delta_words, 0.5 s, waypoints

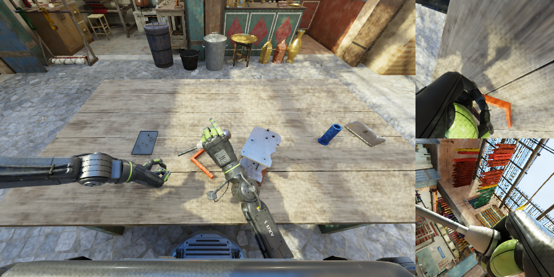R -3 384 348, -24 16 96, -53 -85 1, 0, tips 15 41 122, 21 47 124, 5 48 122, -12 47 122, -27 88 110. L -151 481 273, 46 37 81, -42 -71 57, 0, tips 18 -40 106, 20 -52 108, 6 -45 63, -11 -43 56, -22 -41 51. Base. Head 0 50. Camera 577, 0 77 64, 100 0 0

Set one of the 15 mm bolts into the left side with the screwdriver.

R left 15 down 27 near 6 tipaway 1 ccw 2 tipleft 2t509523490i497477486m500499499l500500500 L right 0t500496499i500504497m500500500r500500500l500500501 B500500500
